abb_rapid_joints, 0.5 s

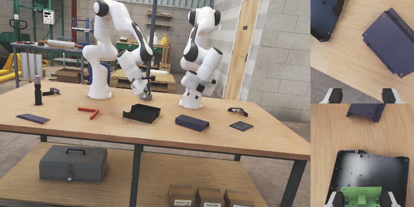R joints 25 8 20 141 72 26 -100, 410 7 159, -7 57 -82, 97 -14 -18, 44. L joints -12 -5 17 145 31 44 -5, 497 282 201, -4 -34 -94, -24 92 -32, 52. Camera 1781 46 527, -95 2 -30, -1 99 10
T_ROB_R: MoveAbsJ [24.7,8.0,19.5,141.1,72.0,26.2,-99.9], vmax, fine, tool0;
T_ROB_R: g_MoveTo 43.8;
T_ROB_L: MoveAbsJ [-11.5,-4.5,16.7,145.4,31.3,44.2,-4.9], vmax, fine, tool0;
T_ROB_L: g_MoveTo 51.6;

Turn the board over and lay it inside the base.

T_ROB_R: MoveAbsJ [27.4,8.8,20.1,142.4,59.6,20.7,-105.4], vmax, fine, tool0;
T_ROB_R: g_MoveTo 33.9;
T_ROB_L: MoveAbsJ [-12.8,-5.0,16.0,146.7,16.9,40.2,-13.9], vmax, fine, tool0;
